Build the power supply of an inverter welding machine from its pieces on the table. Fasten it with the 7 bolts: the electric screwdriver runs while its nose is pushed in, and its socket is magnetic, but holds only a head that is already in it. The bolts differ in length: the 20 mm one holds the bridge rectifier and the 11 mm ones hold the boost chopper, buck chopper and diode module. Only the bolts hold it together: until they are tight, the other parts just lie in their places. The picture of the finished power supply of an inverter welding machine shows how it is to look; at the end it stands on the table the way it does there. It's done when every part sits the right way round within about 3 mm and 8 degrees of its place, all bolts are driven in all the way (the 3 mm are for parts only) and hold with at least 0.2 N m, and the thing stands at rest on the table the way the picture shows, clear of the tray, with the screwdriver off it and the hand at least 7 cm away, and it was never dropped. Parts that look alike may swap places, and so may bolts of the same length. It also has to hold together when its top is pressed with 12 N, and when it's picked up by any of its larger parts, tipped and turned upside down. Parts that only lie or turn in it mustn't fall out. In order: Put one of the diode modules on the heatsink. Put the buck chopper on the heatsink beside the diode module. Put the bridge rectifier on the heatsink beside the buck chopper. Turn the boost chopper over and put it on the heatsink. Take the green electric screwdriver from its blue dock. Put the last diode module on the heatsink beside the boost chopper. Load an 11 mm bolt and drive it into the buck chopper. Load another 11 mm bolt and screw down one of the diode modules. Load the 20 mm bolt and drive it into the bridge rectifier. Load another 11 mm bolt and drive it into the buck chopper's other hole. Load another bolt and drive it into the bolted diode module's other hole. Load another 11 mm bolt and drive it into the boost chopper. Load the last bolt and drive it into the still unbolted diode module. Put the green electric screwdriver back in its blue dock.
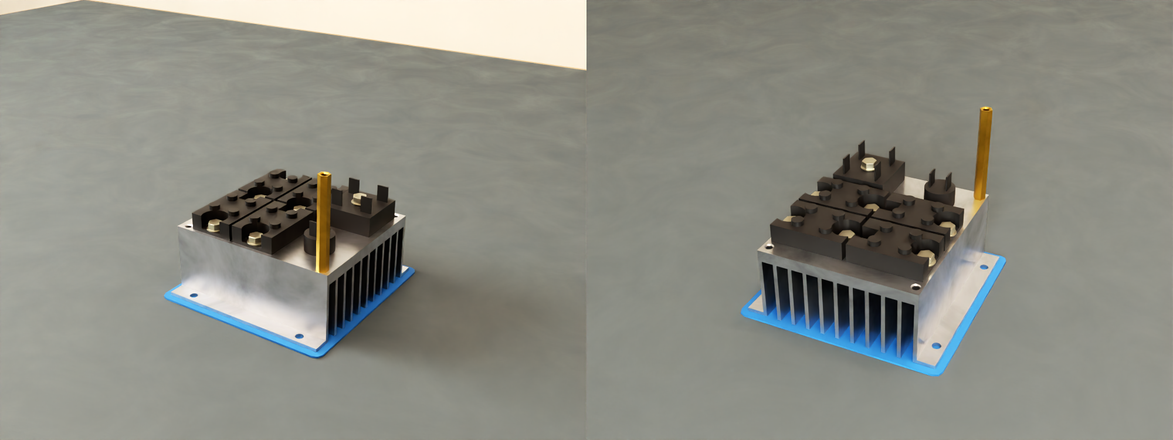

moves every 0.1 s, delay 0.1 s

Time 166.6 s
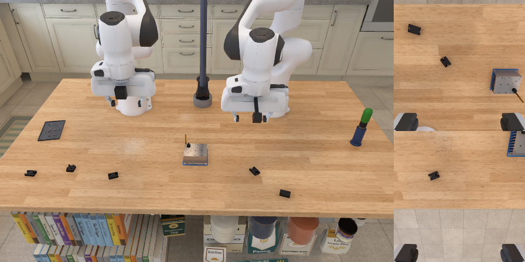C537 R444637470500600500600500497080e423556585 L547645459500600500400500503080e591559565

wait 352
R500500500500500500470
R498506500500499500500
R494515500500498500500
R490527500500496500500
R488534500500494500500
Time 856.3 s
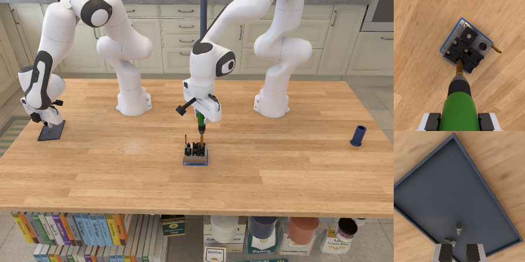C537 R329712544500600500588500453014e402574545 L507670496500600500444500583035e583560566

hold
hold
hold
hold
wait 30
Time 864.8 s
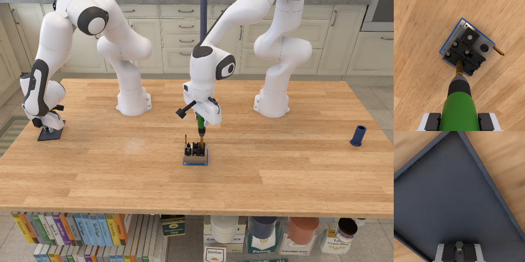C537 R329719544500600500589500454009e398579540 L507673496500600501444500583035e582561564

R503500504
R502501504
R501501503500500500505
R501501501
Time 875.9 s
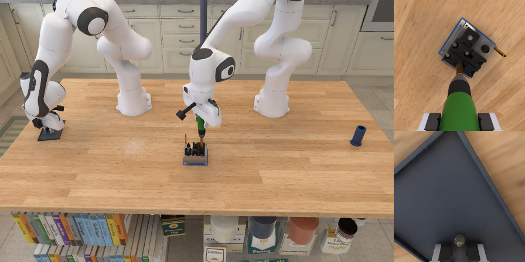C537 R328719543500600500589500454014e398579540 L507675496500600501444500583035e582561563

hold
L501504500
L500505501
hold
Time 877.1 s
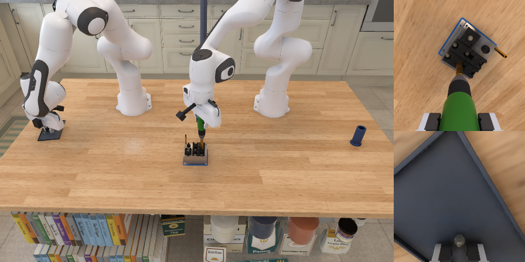C537 R328719543500600500589500454014e398579540 L507676496500600501444500583035e582561562

hold
hold
hold
hold
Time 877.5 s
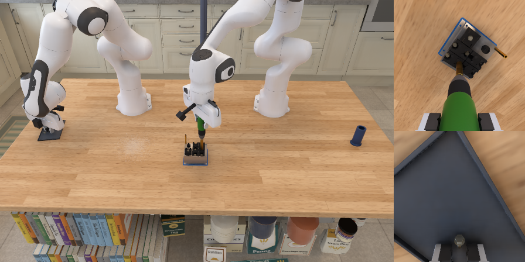C537 R328719543500600500589500454014e398579540 L507676496500600501444500583035e582561562

hold
hold
hold
hold
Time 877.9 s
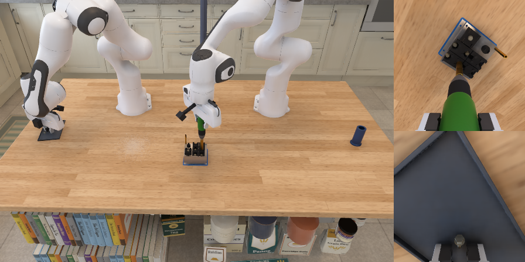C537 R328719543500600500589500454014e398579540 L507676496500600501444500583034e582561562

hold
hold
hold
hold
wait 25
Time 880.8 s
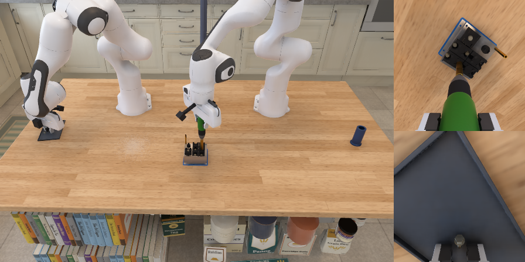C537 R328719543500600500589500454014e398579540 L507676496500600501444500583034e582561562

hold
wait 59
R500500500500500500487 L500502500
L500497500
L499491500
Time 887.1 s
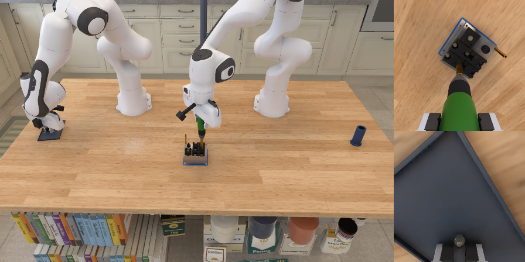C537 R328719543500600500589500454005e398579540 L507676496500600501444500583034e582561562

L495484499499501500500
L488477498499503500500
L479473497500506500500
R500498500 L470472497500509500500
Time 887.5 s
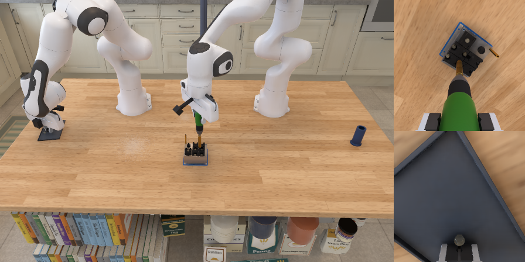C537 R328719543500600500589500454003e398579540 L504669496500600500447500585034e582561565

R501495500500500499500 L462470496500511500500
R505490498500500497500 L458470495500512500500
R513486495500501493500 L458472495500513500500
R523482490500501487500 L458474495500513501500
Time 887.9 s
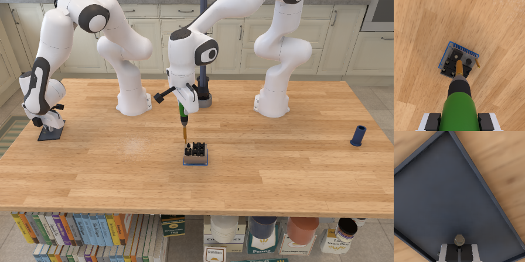C537 R331715542505600500589495454003e400576543 L486655494501600500464500593034e577564560

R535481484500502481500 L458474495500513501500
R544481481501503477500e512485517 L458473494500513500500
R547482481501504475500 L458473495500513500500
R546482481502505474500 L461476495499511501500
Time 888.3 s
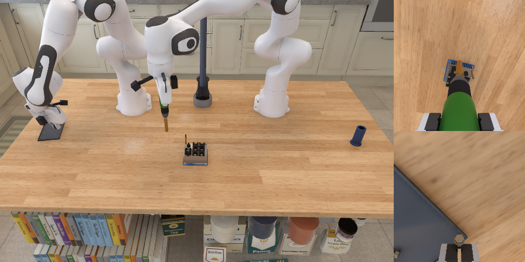C537 R348708535534594499581470450004e405569550 L468644492501600501483499599034e569570552

R546483480503506475500 L468484495499509501500
R547485479504506476500 L477493496500507500500
R548486479504507477500 L486500498500504500500
R548486480505508478500 L493503499500502501500
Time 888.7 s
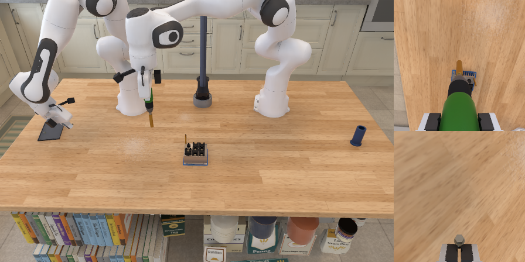C537 R367701526563577498562448441003e405568553 L457640490501600500494500600034e562577547

R548486479506508480500e505502494
R548486478508507481500
R549485479509507482500
R550484481510508483500 L499499500
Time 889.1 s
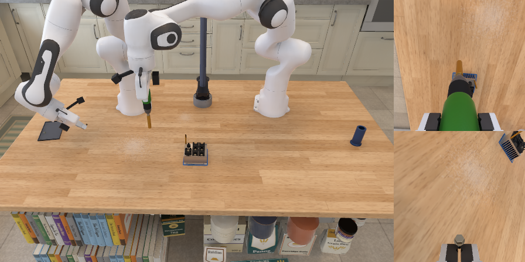C537 R387695517582558498539442429003e408568551 L457641490500600500495500600034e562577547

R551485482511507485500
R551487482512507486500
R551488481513507487500
R550489480514507489500 L500499500
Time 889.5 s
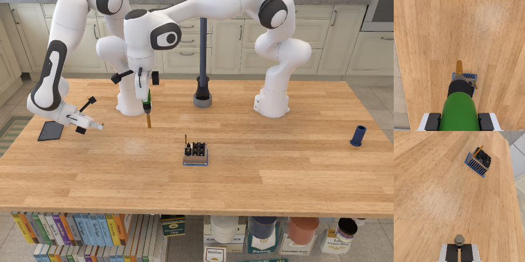C537 R409689510591540498520450416003e411567551 L456641490500600500495500600034e562577547

R549489478515506490500
R549489478515506491500
R549490479516506493500
R549492480517506494500
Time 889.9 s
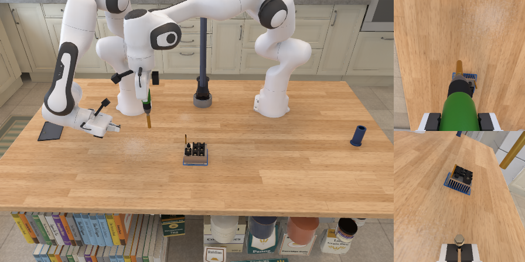C537 R429685500596529498507470405003e416567551 L456641490500600500495500600034e562577547

R548494480518506495500e518501498
R547496481517506496500
R544497484514505498500
R538499488511503499500
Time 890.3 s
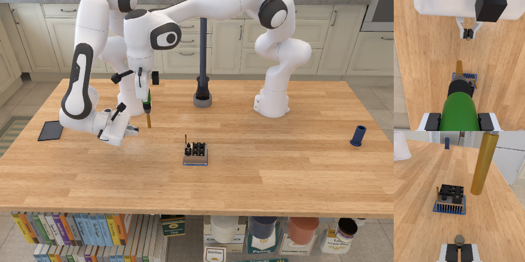C537 R449683493597524497499494400003e423567550 L456641490500600500495500600034e562577547

R528501492506502499500
R517502495
R507502497
hold
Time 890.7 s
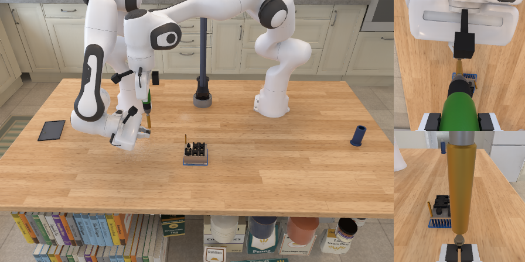C537 R457683490597523497497499400003e426568550 L457641490500600500495500600034e562577547

R500500500
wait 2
R501500500501500500500
hold
R500500500
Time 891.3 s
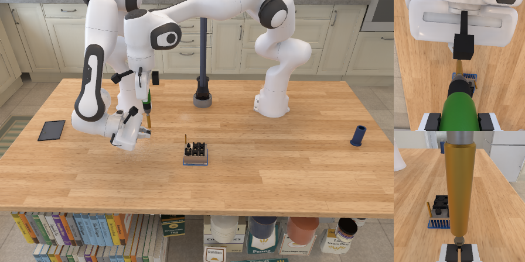C537 R457683490597523497497500400003e426568550 L456641490500600500495500600034e562577547

hold
hold
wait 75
L501501500500503500500
L501503500500507500500
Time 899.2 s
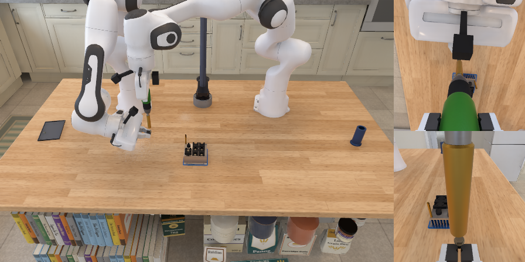C537 R457683490597523497497500400003e426568550 L457641490500600500496500600034e562577547

L500504499500511500500
L500505500500515500500
L500506501500514500500
L500506501500510500500
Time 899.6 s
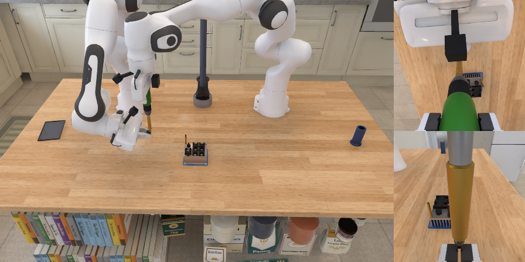C537 R457683490597523497497500400003e426568550 L457644490500600500516500599034e563577546

L500504500500507500500
L500503499500506500500
L500502500500508500500
L500502500500511500500
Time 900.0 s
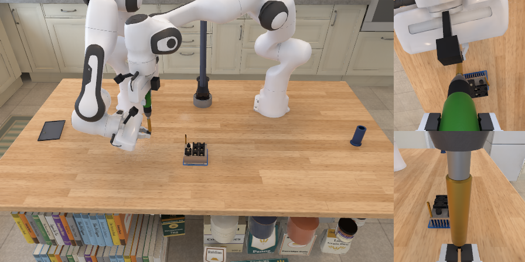C537 R457684490597524497497500400003e426568550 L457645490500600500527500596034e563578545

L500501500500514500500
L500501500500515500500
L500501500500514500500
L500501500500513500500e503502495
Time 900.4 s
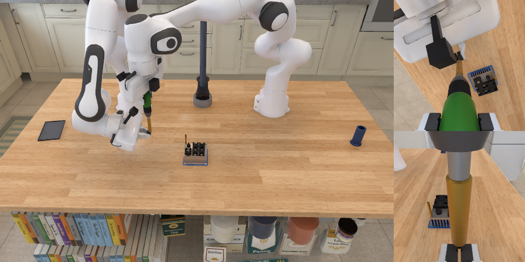C537 R457684490597524497497500400003e426568550 L457645490500600500544500590034e563578545

L501502500
L501502500500500500500
L501503500500495500500
L500503500500493500500
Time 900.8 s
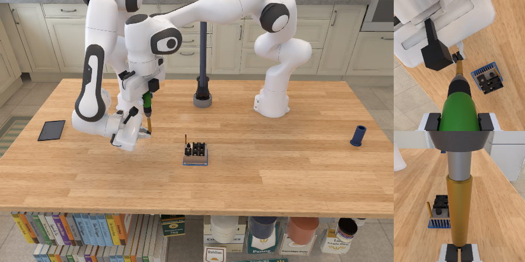C537 R457684490597524497497500400003e426568550 L457645490500600500551500586034e564578544

L500503500500495500500
hold
L500502500500499500500
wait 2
L500503500
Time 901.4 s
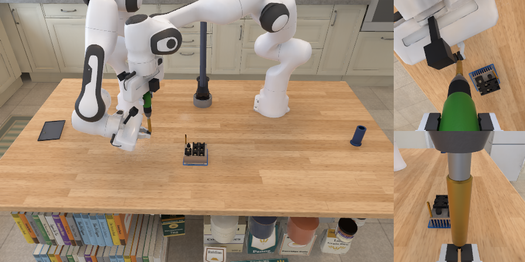C537 R457684490597524497497500400003e426568550 L457645490500600500546500589034e563578544

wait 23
L500502500
L500500500
L501497500
L500494500
L500491500
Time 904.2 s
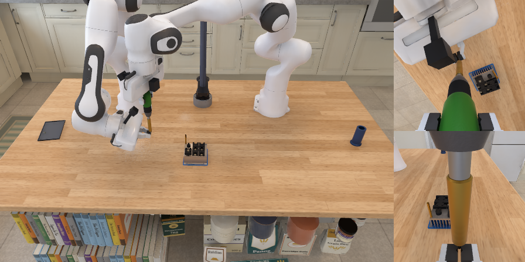C537 R457683490597523497497500400003e426568550 L457644490500600500546500589034e564578544

L500490500
L500491500
hold
hold
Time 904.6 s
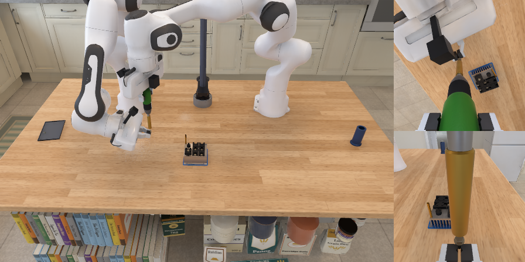C537 R457683490597523497497500400003e426568550 L457641490500600500545500589034e564578545

hold
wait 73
L500501500500502500500
L500503500500504500500
L500505500500506500500
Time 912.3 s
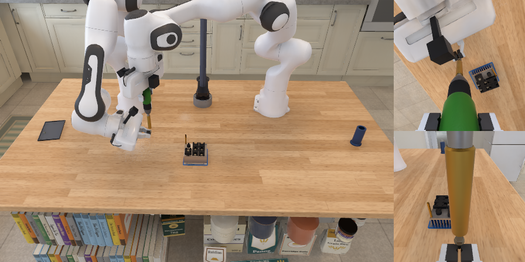C537 R457683490597523497497500400003e426568550 L457642490500600500548500588034e564578544

L500506500500507500500
L500506500500506500500
L500505500500504500500
L500503500500500500500
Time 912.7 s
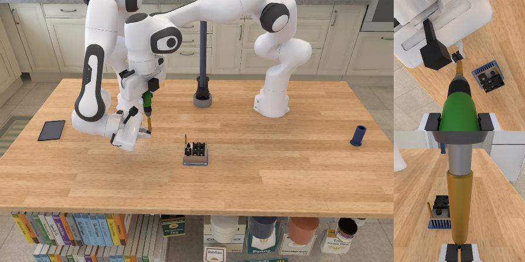C537 R457683490597523497497500400003e426568550 L457644490500600500555500583034e564578544

L500501501500497500500
L500501500500492500500
L500500500500488500500
L500499500500486500500
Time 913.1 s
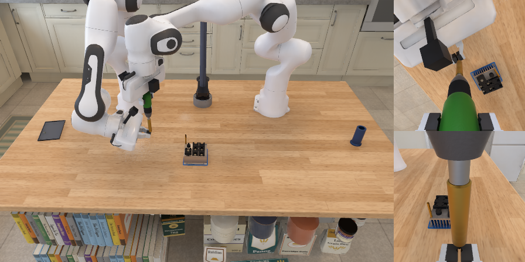C537 R457683490597523497497500400003e426568550 L457645490500600500546500589034e563578544

L501499500500486500500
L501499500500486500500
L501500500500487500500
L500500500500494499500
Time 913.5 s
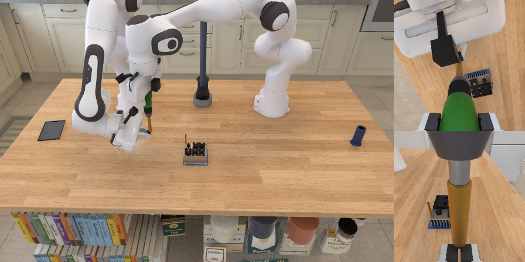C537 R457683490597523497497500400003e426568550 L457645490499600500526500596034e564578545

L500500500500501499500
L500500500500505499500
L500500500500507499500
hold
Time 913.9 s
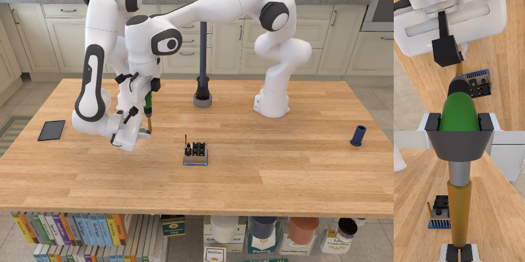C537 R457683490597523497497500400003e426568550 L457645490500600500531500595034e563578545

L500500500500502500500
hold
L501500500
hold
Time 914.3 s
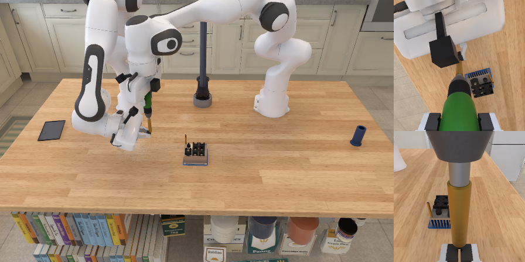C537 R457683490597524497497500400003e426568550 L457646490500600500533500594034e563578545

hold
L500500500
hold
hold
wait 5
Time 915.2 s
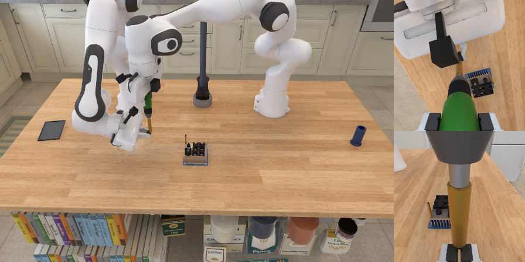C537 R457683490597523497497500400003e426568550 L457646490500600500533500594034e563578545

hold
hold
hold
hold
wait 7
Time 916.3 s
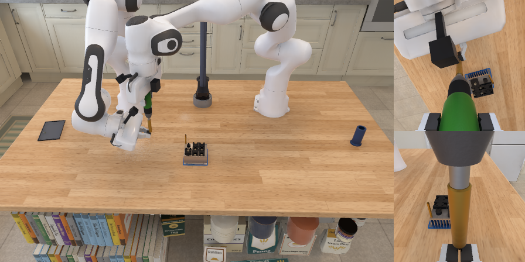C537 R457683490597523497497500400003e426568550 L457646490500600500533500594034e563578545

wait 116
R500500500500500500514
R500500500500500500511
hold
hold
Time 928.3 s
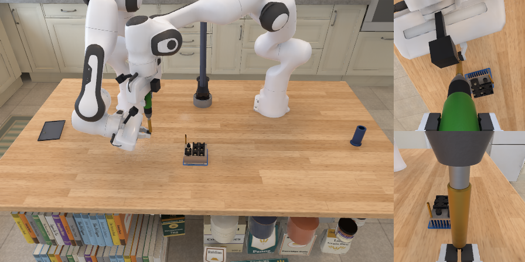C537 R457683490597523497497500400011e426568550 L457646490500600500533500594034e563578545

hold
hold
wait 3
R497500500 L500497500
R494499501 L501494500
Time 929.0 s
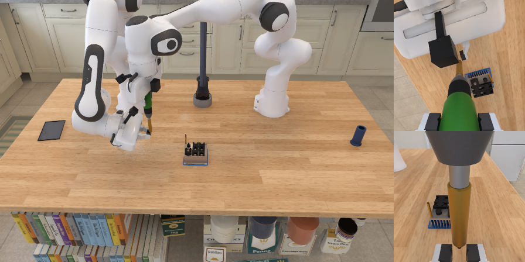C537 R457683490597523497497500400014e426568550 L457646490500600500533500594034e563578545

R487498502500500501500 L506492502
R480497503501500502500 L513494505
R469501505502501504500 L523498509
R461505509504502507500 L534503511
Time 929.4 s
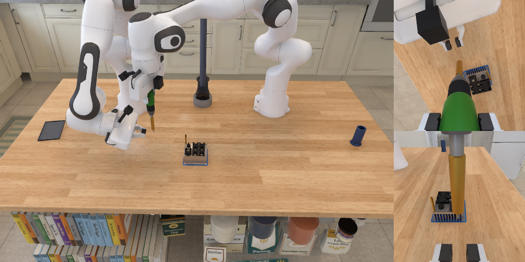C537 R448683492596526497496501400014e423567551 L462644492500600500533500594034e568573548

R457508513506502511500 L541508512
R454509517508502513500 L543512513
R454510519508503514500 L543515514
R454510519508504515500 L543516515
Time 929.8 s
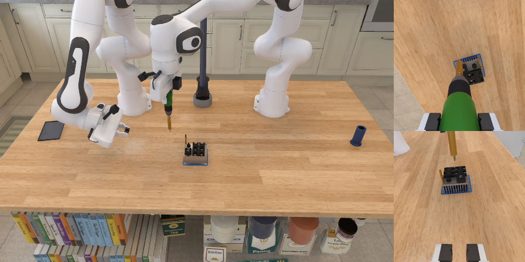C537 R429687499590543497491511401014e418564556 L480649498500600500533500594034e578564559

R453510518508504515500 L542518515
R451510516508504515500 L541521514
R452511518507504515500 L539525513
R453510520507505515500 L535527512
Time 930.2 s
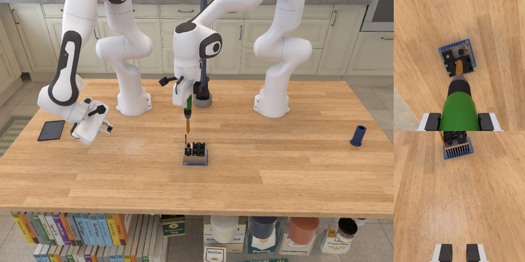C537 R409691506579561497482519404014e414562561 L497658504500600500533500594034e583559571

R454509520507505515500 L529525509
R454509517506506515500e496497508 L522523506
R455509517506506515500 L513518504
R456509518506506515500 L505513502
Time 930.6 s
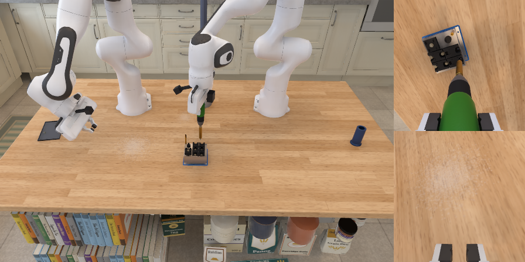C537 R390695515565576497469523408014e411561565 L507668506500600500533500594034e585558574

R455510518506506515500 L501506501
R453512517505507515500
R450512517505507516500 L499500500
R450510516505507516500
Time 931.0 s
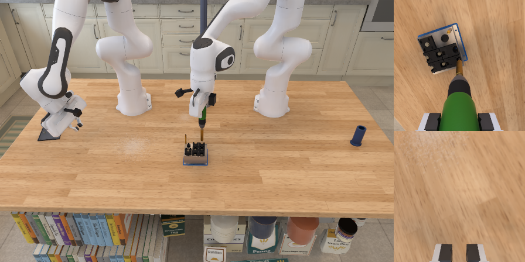C537 R370699522548588498455522413014e409562564 L507670506500600500533500594034e584558573

R450510516504508515500
R451511517503508515500e501510478
R451511518503508515500
R450510519503508515500
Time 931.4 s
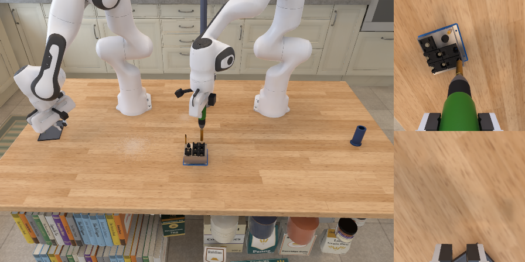C537 R349703530528596498441516421014e409565556 L507670506500600500533500594034e584558573

R451509519503508515500 L500499500
R454510519502508515500
R460511515501507514500
R467513513501506512500
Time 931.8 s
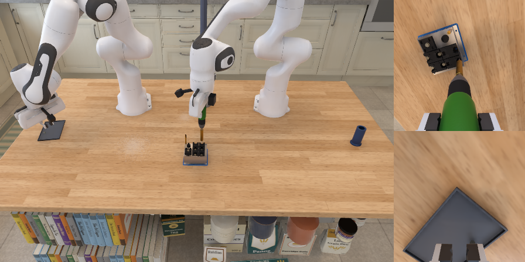C537 R332707537511599499432507427014e406570549 L507670507500600500533500594034e584558573

R477513507501504509500
R487512505500503505500
R494507502
R498503502
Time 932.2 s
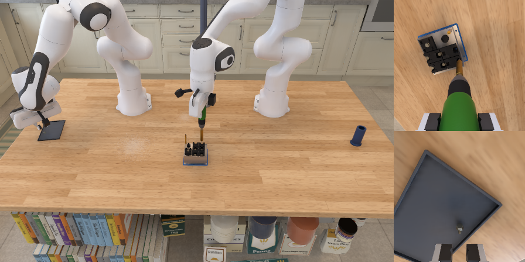C537 R324712540501600499427500432014e401576542 L507670507500600500533500594034e584558573

hold
hold
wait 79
R500501500
R500504500 L500501500
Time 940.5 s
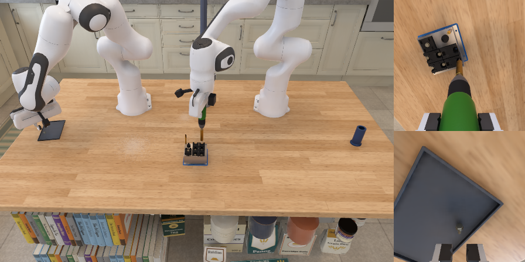C537 R324712540500600499427500431014e400576542 L507670506500600500533500594034e584558573

R499508501 L500502500
R499511501500499500500 L501503500
R500511500 L501504500
R500509499 L500505500
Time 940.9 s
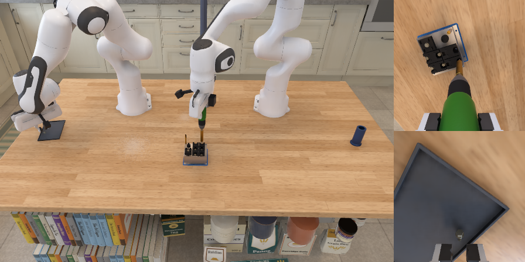C537 R323716541501600499428500431014e398579540 L507672506500600500533500594034e584558572

R500507500 L500504501
R500504500 L500502501
hold
R500500500
